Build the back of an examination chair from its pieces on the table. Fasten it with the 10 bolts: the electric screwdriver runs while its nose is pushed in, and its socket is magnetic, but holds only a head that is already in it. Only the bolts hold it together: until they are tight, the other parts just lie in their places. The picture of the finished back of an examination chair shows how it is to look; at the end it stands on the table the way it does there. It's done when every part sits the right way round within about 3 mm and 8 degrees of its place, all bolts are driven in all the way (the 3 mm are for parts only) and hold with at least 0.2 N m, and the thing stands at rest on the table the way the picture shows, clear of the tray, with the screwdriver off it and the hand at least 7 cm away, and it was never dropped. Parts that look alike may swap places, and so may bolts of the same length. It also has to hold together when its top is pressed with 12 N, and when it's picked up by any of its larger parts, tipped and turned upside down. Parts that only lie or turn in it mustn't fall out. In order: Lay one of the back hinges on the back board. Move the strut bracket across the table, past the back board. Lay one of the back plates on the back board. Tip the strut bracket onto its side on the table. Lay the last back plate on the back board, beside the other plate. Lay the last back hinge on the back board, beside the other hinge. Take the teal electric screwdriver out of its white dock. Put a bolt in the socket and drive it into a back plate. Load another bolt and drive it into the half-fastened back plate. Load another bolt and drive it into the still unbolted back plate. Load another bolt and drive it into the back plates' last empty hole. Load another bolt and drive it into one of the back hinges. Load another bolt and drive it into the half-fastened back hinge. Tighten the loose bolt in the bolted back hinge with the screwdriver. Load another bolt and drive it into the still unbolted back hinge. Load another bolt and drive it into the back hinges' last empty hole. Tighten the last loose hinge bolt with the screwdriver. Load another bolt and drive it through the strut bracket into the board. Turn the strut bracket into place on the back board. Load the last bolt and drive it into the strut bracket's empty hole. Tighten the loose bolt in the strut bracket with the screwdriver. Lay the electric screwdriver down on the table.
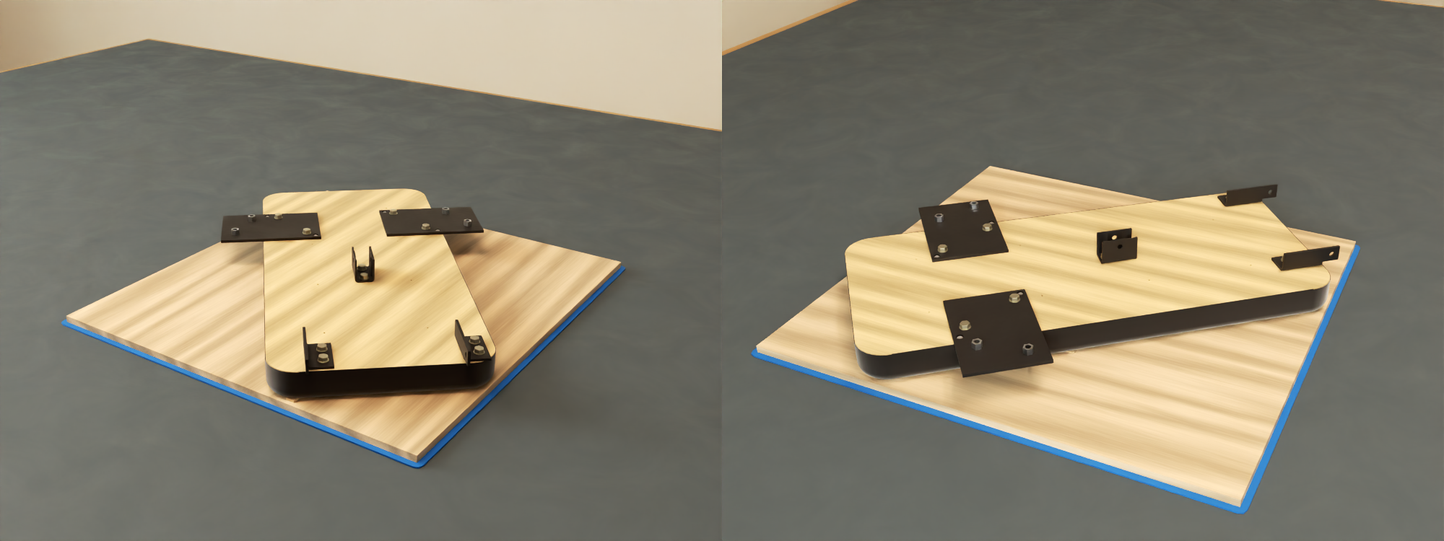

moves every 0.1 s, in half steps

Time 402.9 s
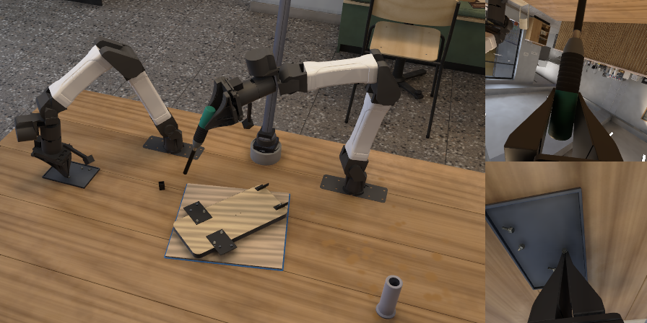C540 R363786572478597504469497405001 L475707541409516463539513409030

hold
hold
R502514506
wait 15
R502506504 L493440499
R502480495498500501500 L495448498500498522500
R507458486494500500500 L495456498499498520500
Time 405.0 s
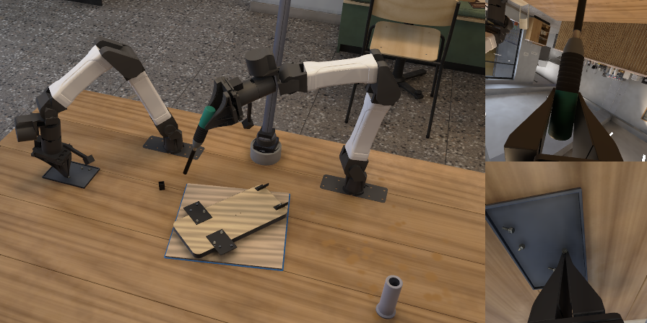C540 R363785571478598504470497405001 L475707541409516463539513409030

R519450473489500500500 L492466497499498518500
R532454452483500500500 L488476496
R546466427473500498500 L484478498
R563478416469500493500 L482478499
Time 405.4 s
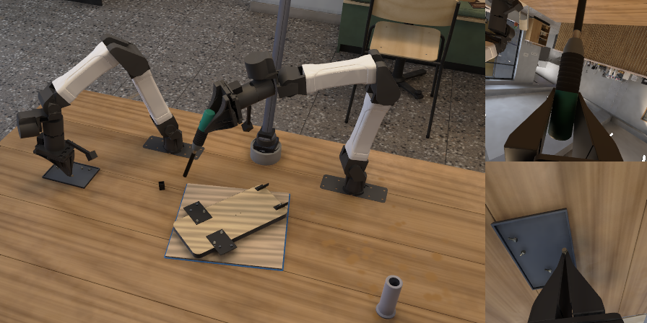C540 R369779564481598495470489405001 L474710541409516463539513409030

R580488416469498489500 L484474493
R590488420470498484500 L484472493
R595484425469498482500 L486466497
R595480431470498480500 L488462496
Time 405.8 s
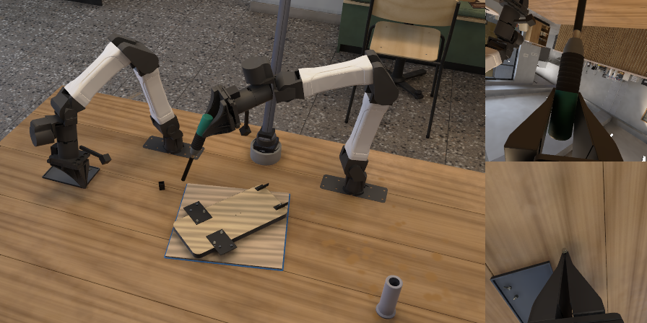C540 R386778548491597476468475409001 L473713541409516463540513409030

R597478437472498479500
R600478442474498478500
R603480451475496476500
R606478459476496473500
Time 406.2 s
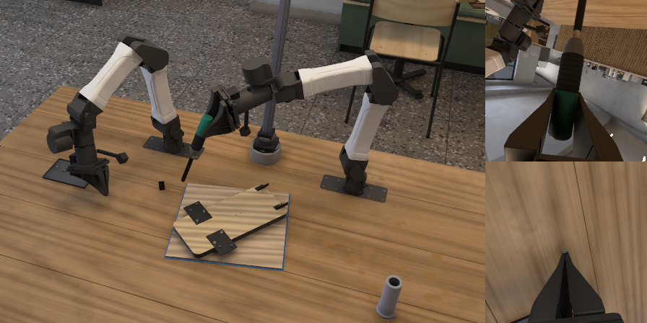C540 R405775537507592461465466413001 L473714541409516463540513409030

R607476467479496470500
R608474473481494469500
R607474482483494468500
R606474489485494467500
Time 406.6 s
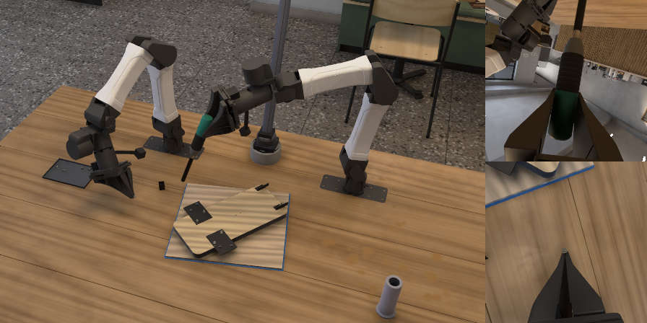C540 R426771532528583451460464416001 L473714541409516463540513409030

R602474497488492466500
R601472504490490465500
R600470513492490464500
R596470519493490466500
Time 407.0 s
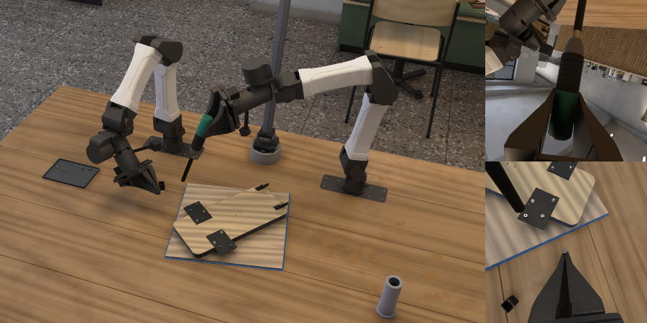C540 R446766533549571450457470415001 L473714541409516463540513409030

R580474521497490471500
R560480521497492477500
R538486515498494486500
R521492509497496493500
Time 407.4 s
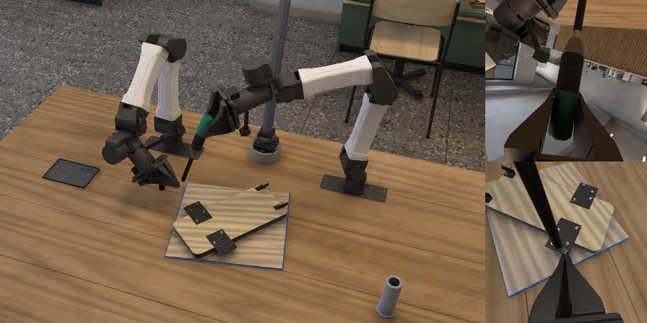C540 R458763537562563452457476413001 L473714541409516463540513409030

hold
R506496504498500496500
hold
hold
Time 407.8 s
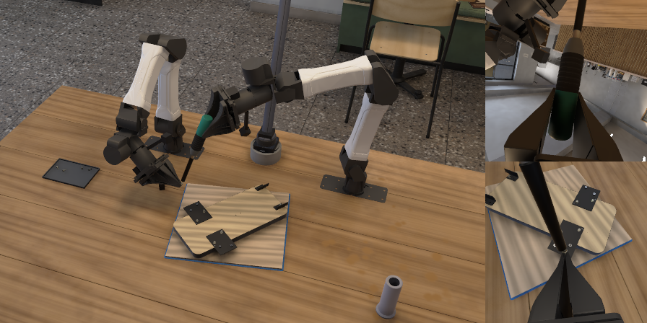C540 R459763537563562452457477413001 L473714541409516463540513409030

hold
R504494500
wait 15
R507496501494496502500 L490456496499500518500
R508498503493492505500 L488456498
R506500504 L487458499
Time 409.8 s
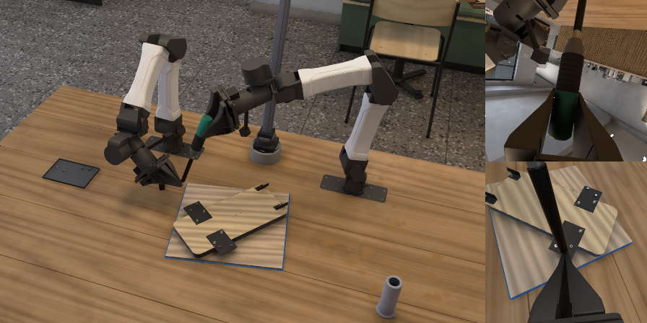C540 R459763537563562453459474412001 L473714541409517463539513409030

L486458497498498516500
R503498501498498501500 L488458496
L490458496498498516500
R506490500495496498500 L491476499500500511500
R508480499491494495500 L493498499501500502500
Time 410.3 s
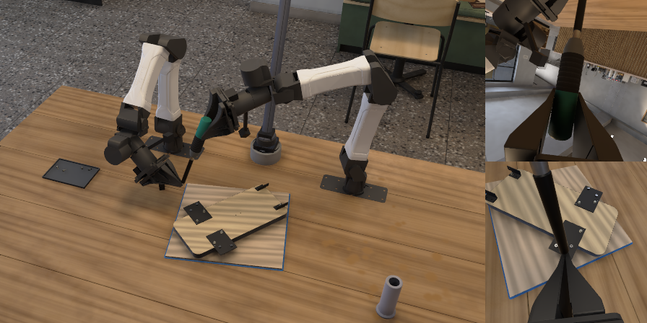C540 R459763537563562453460474412001 L472715541409518463539513409030

R508478499491494493500 L494504500500500500500
hold
R510476498
L493504499
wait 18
R508478499493496492500
R506480498493498494500 L493498499499500503500
R502486499494498496500 L491490499500500506500
R499490498495498498500 L489482500499500509500
R497494499496498500500 L489474500498500512500
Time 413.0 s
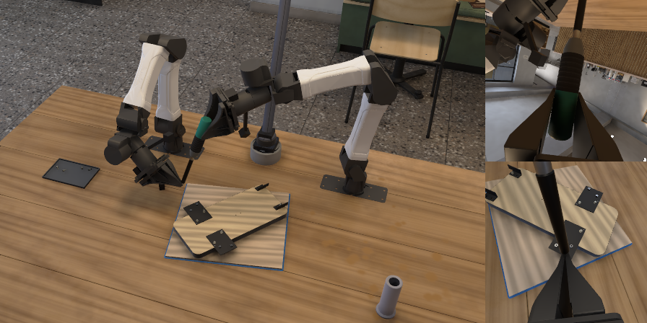C540 R459763537562562452460473412001 L472715541409518463539513409030

R499490498495500498500 L491480499499500509500
R503486497494498496500 L491492499500500504500
R505480496493498494500 L493504499500500500500
R507474495490498491500 L495516498500500496500
R511460495486494486500 L501550502502502484500
R517442495479490480500 L508590503502502469500
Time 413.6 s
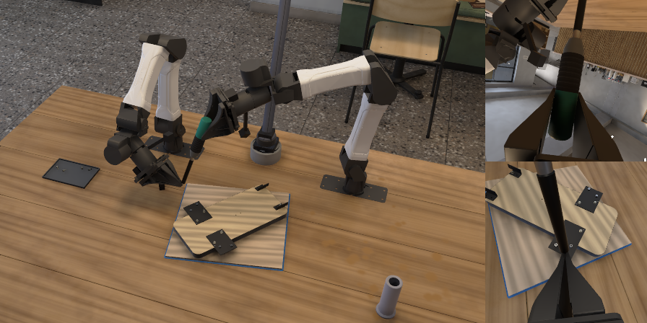C540 R459763537563561452461472412001 L472716541409519463539513409030

R521438494480486478500 L512594502500506468500
R518438491484484476500 L515588500498510468500
R520442490491476478500 L515586500494520470500
R522446491496466480500 L518586501492530469500
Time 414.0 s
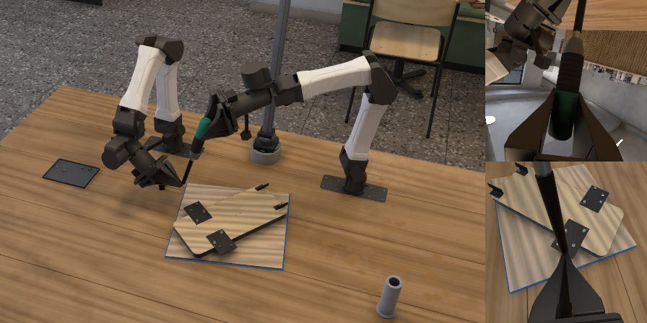C540 R459764538566564460468476408001 L472717541406518471531508405030

R524446490501460480500 L518584501490536470500
R527444493504460479500 L518584501490538470500
R526444496506462478500 L518588501491540467500
R527446498510466477500 L515590500493538466500
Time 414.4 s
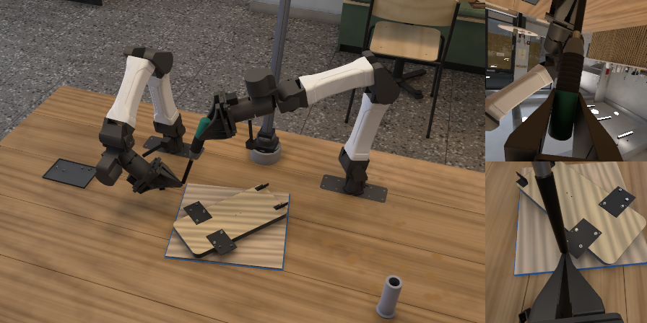C540 R460764538572568486494485401001 L472716542402517494505497400030

R527446498510474477500 L514592498496528465500
R526450496506484478500 L512586497500518468500
R518464497502494484500 L506548498499510481500
R507482497501498493500 L497500499497504499500
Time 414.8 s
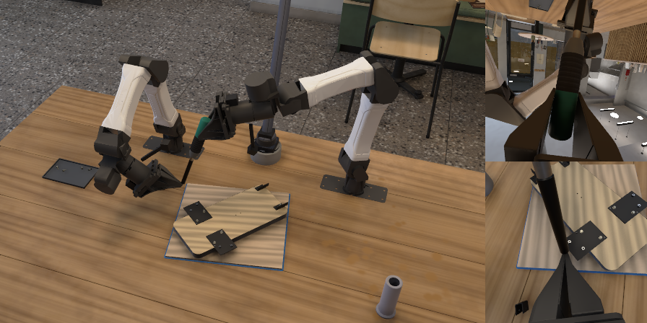C540 R460764537572569496506488401000 L473716542402517504494491401030

R506488498502498495500 L496488500497502503500
L495488498
hold
hold
hold
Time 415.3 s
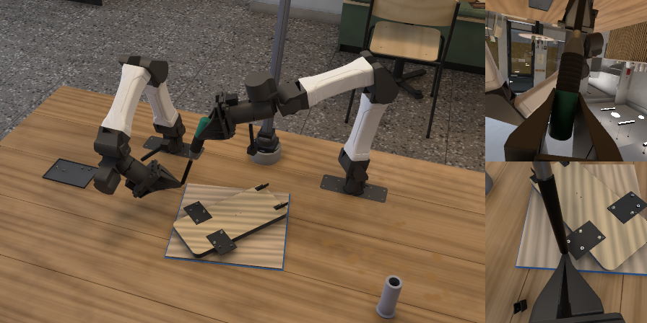C540 R459764537572570496506488401000 L472715541401517504494490401030

hold
R507488501503500492514
R505492502502500495510 L494476502499502507500
R503500501502498499500 L494458502497502514500
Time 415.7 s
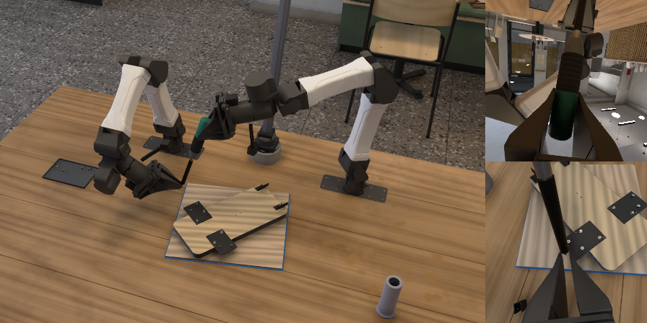C540 R459764537572570496506488401010 L472715542402517505494490401030

R496504502503498501500 L496438502497500519500
R488508498503500501500 L502420504494502522500
R486512497 L508410503
R480514498503500501500 L509402507493502525500
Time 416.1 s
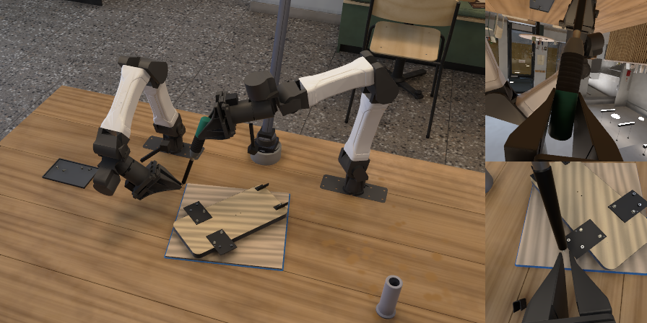C540 R458765537571570496507488401010 L473715542402518505494490401030

R482512499 L509400505
hold
hold
hold
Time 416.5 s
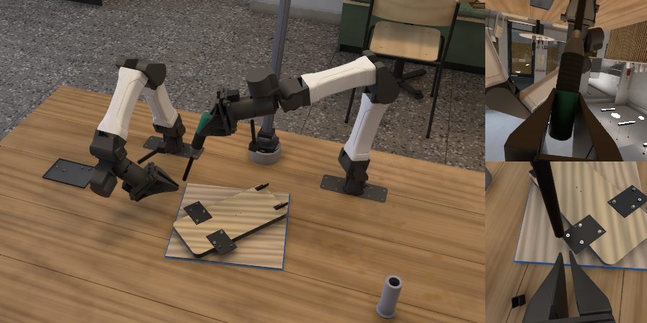C540 R456766537571570496506488401010 L473712542402517505494490401030

hold
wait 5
R496504500501498502500 L505422502
R500506496499496503500 L507434497495498519500
R506506489494492502500 L515446494496496517500
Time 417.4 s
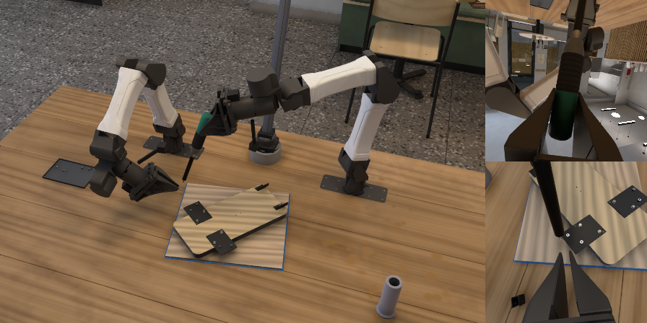C540 R457766537571570496507488401010 L474712542402517504494490401030

R520508481485484506500 L533450491499490513500
R539512473475474508500 L554450484502484510500
R559514465466464507500 L576460480504478505500
R570514459462458507500 L588472477507474501500
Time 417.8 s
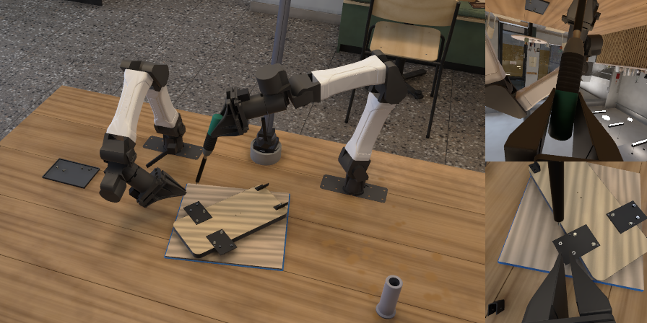C540 R464768532569572497523474406010 L483712539402522496503494400030

R580512459459456506500 L598482480508472499500
R590508461456456503500 L603488482508470499500
R597506467457454500500 L604494484506470500500
R603504473456454498500 L602498486506470500500
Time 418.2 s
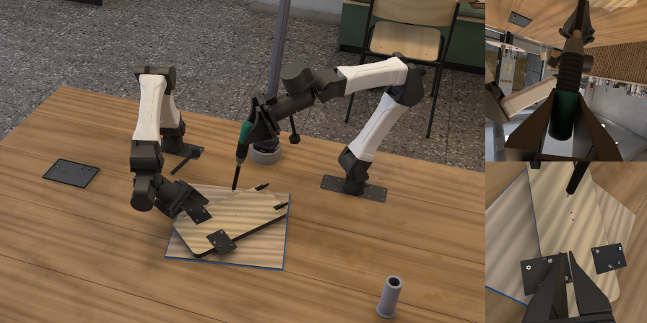C540 R481769525568573496548451427010 L503717537408533480521500402030

R610500479457454496500 L596502487504470498500
R615496486458454493500 L586502489503474501500
R618494493458454491500 L565500491502478504500
R616492503459456491500 L545494493500484506500
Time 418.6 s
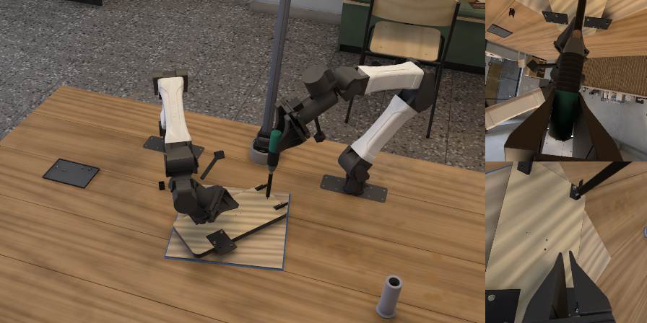C540 R503768523571570497564433462010 L522724535416543467538502407030

R603492510466462490500 L519488492496490512500
R585494508472468490500 L501484491
R559496506482478492500 L492484490
R536498505490488496500 L487480490494498517500
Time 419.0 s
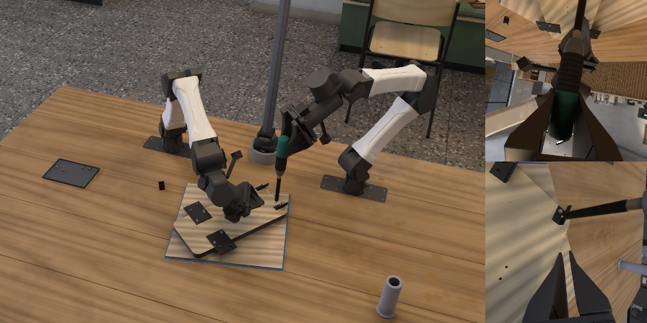C540 R518767525575566499566426489010 L525728535418545465541503409030

L488474492
R509502496497496497500 L489468494
L486464493
hold
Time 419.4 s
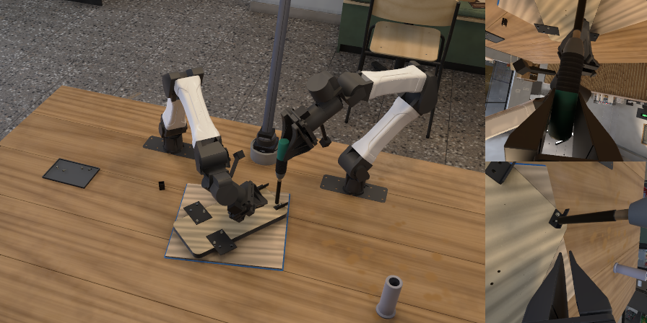C540 R520767525575566499566425491010 L525730535418545464541503409030

hold
hold
hold
hold
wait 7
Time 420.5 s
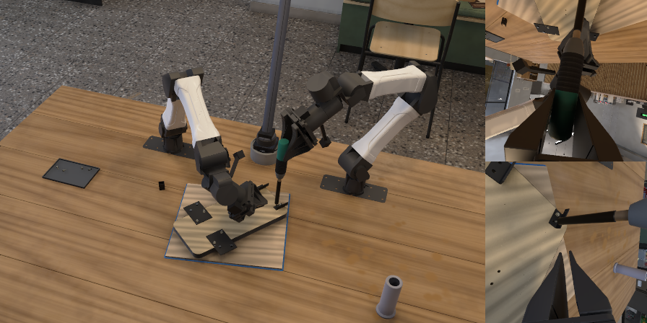C540 R520767525575566499566425491010 L525730535418545464541503409030

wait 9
L484466493493500516500
L482470492494500511500
L479474491496500510500
L479476491497500508500
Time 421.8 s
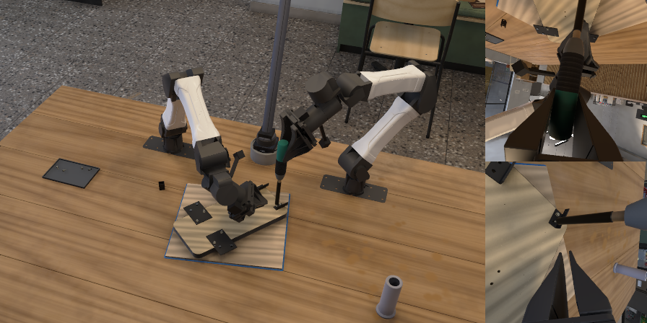C540 R520767525575566499566425491010 L525731535419546464541503409030

L481472495
L481468497495502513500
L486466493495500513500
L489466483495496513500
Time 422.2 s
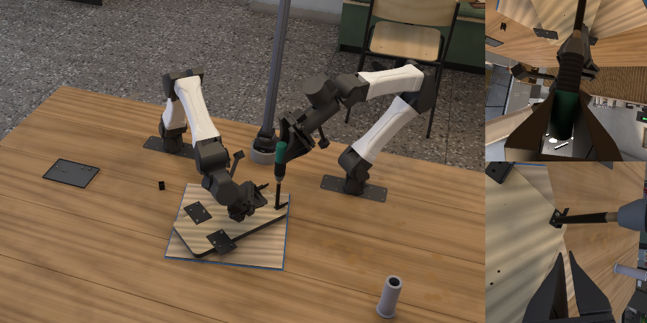C540 R520767525575566499566425491010 L524732535419548465541503409030

L489466483
L488466486
L483468496495502513500
L480468504494504511500
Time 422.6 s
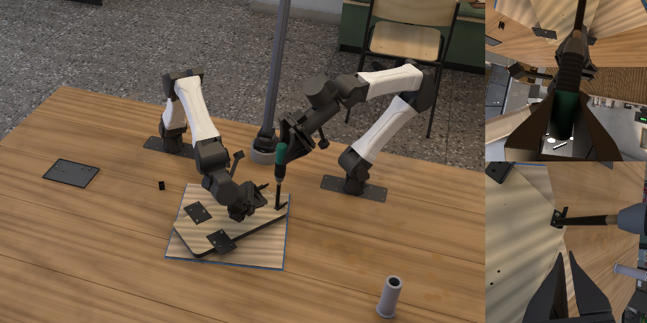C540 R520767525575566499566425491010 L524732534420548465542503409030

L480468504492504512500
hold
L487466490495498513500
L491466482495494513500
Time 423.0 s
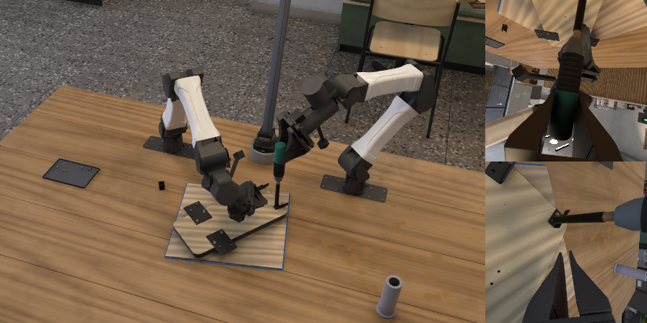C540 R520767525575566499566425491010 L524733535420548466541503409030

L491466482
hold
L485466495495500513500
L481466506495504513500
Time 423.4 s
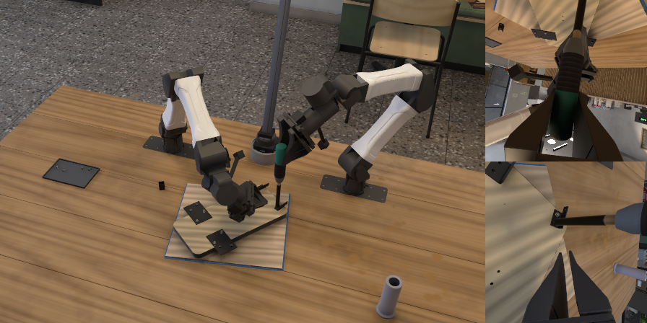C540 R520767525575566499566425491010 L524733534420549465542503409030

L481466506495504513500
L481466501
L485466491
L488466486495496513500
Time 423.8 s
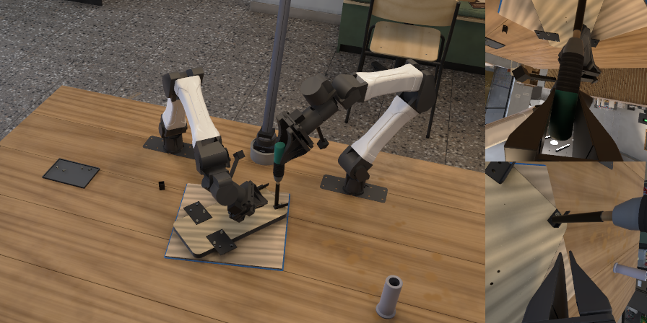C540 R520767525575566499566425491010 L523733535420549466540503409030

L488466486
hold
hold
hold
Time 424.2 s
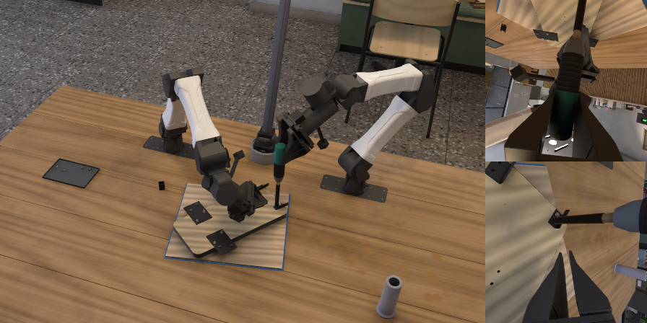C540 R520767525575566499566425491010 L524733534420549465541503409030

hold
L485466491
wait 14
L488460492491500515500
L489456494490500517500
hold
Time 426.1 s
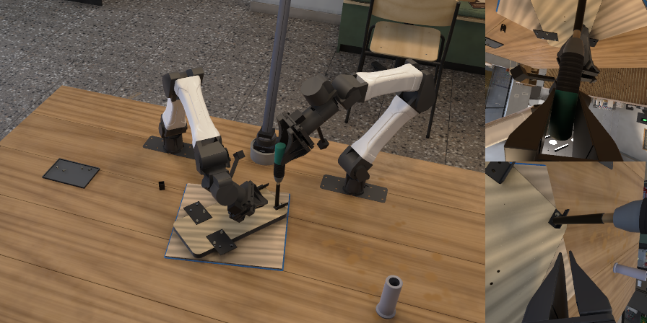C540 R520767525575566499566425491010 L524733535420548465541502409030

L490454491
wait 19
L486462493493500516500
L483468490495500513500
L484468487494498511500
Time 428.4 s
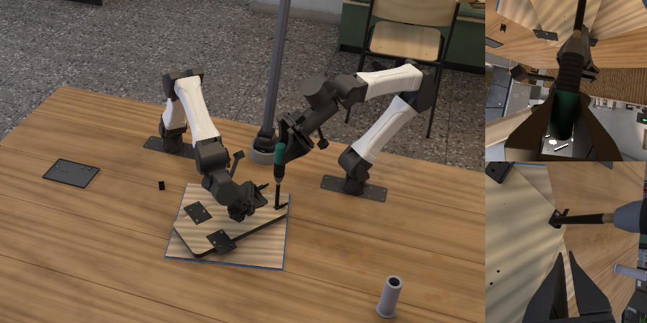C540 R520767525575566499566425491010 L524733534420549465541503409030

L485468484
L486466493
L483466500493504514500
L481466501
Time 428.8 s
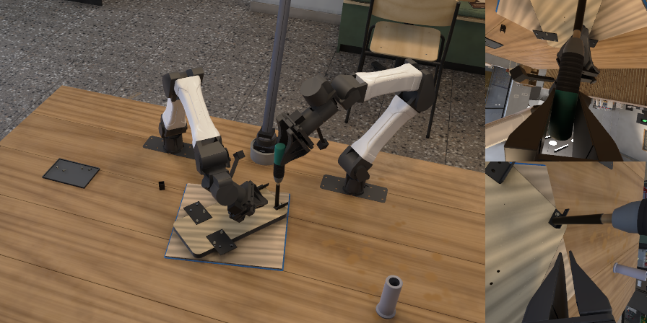C540 R520767525575566499566425491010 L523733535420549466541503409030

L483468496495502513500
L487468488495498513500
L488468481495496513500
L488468481494496511500
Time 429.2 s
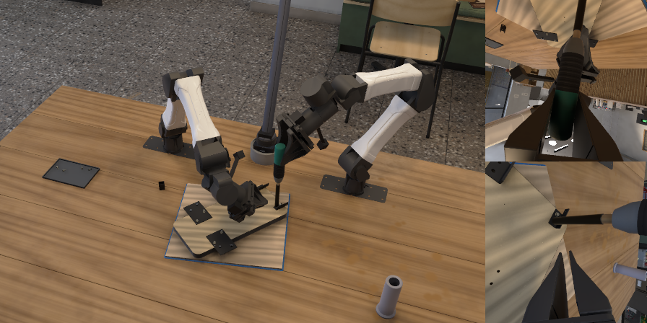C540 R520767525575566499566425491010 L523733534420549465541503409030

L487470484
L483470494494500511500
L479470502494504511500
L480470499
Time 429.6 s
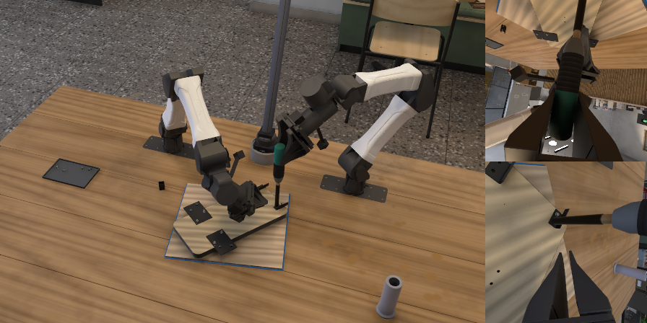C540 R520767525575566499566425492010 L523733535420549466540503409030

hold
L484472492
L486472486496498510500
L484472487
L485472489494498511500
